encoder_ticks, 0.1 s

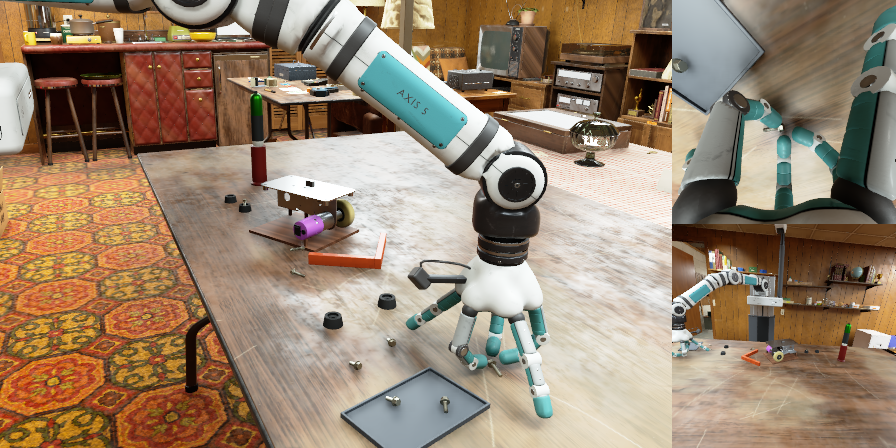R joints 29 83 44 0 53 -38, 678 -342 6, 0 0 -100, 99 16 0, 20, tips 0 -18 133, 113 -37 129, 10 14 132, -11 15 132, -112 -36 129. Torso joints 755. Base. Camera 230 -858 437, 38 86 -35, 92 -40 0
2378,2990,2546,2047,2653,1615,20,0,-18,133,113,-37,129,10,14,132,-11,15,132,-112,-36,129,755,0,0,2048

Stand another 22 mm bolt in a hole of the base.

2378,2997,2539,2047,2653,1614,20,0,-18,133,114,-37,128,11,14,133,-11,15,132,-112,-36,129,755,0,0,2048
